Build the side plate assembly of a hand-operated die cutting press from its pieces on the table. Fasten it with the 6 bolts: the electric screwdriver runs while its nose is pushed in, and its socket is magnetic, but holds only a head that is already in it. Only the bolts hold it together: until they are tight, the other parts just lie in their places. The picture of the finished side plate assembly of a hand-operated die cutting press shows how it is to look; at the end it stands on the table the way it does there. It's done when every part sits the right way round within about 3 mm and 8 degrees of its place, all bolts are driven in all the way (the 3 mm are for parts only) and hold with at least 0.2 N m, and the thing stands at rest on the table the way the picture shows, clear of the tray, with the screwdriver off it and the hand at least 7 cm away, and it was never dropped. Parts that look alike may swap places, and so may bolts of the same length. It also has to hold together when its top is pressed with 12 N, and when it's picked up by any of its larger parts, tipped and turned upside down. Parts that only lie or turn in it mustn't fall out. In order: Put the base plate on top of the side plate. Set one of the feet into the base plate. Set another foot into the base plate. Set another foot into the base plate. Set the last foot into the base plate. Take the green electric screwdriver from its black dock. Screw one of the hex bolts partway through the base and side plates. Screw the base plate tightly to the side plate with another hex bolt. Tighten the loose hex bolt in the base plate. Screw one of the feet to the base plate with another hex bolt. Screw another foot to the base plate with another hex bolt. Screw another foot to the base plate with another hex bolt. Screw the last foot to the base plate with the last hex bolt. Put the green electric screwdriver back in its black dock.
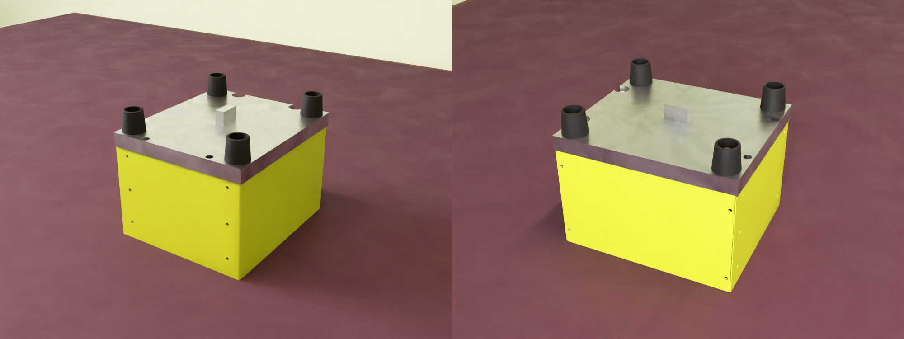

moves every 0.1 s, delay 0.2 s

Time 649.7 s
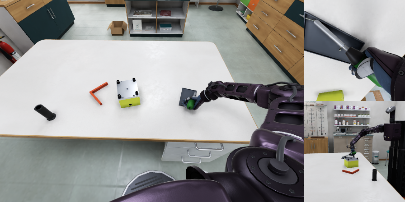C553 R547646358415538537521588458000t511538599i517535602m505527599r490538602l476540590e593566300 E482554

R502502498492494486500
R502502498492494486500l500497499e485494516
R502502498492493486500
R502502498492493486500
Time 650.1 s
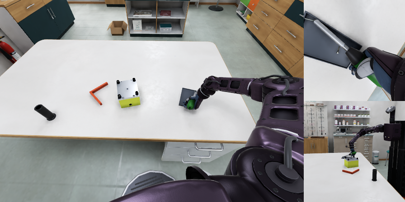C553 R548648356422559523543576452000t511538599i517535602m505527599r490538602l476540590e588564306 E482554

R502501497492494487500
R502501497493495488500
R501500497495496491500l499497500
R500499498496497494500i497474480
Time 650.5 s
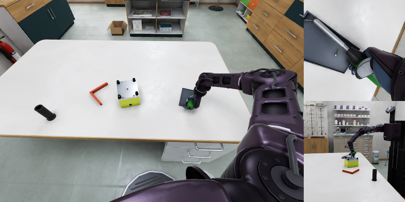C553 R550650355433573510560562450000t511538599i517535602m505527599r490538602l476540590e582563311 E482554

R500499498
hold
hold
R500499499
